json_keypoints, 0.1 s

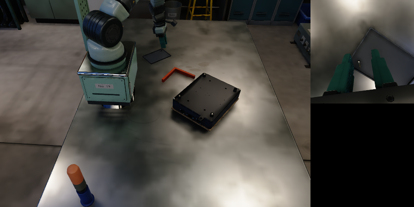R 224 400 63, 20 -4 -98, -14 -99 2, 32. Camera 266 -872 831, -5 70 -71, 100 7 -1
{"arm": {"points": [200.2, 405.2, 180.4, 227.3, 425.9, 62.4, 220.2, 374.4, 63.2]}}

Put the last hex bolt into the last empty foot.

{"arm": {"points": [193.2, 414.6, 159.5, 220.1, 438.4, 42.1, 215.9, 386.6, 42.1]}}
